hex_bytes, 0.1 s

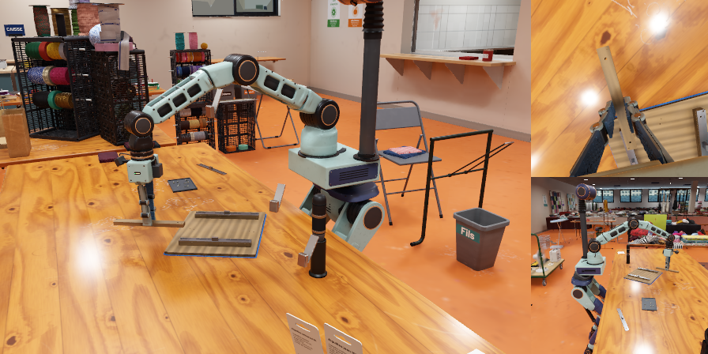R -352 536 1268, 0 100 0, 12 0 99, 20. Base. Camera 620, -1 31 95, 100 2 0

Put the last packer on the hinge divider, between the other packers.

7F48048017FE7FD7C8FFF800800800
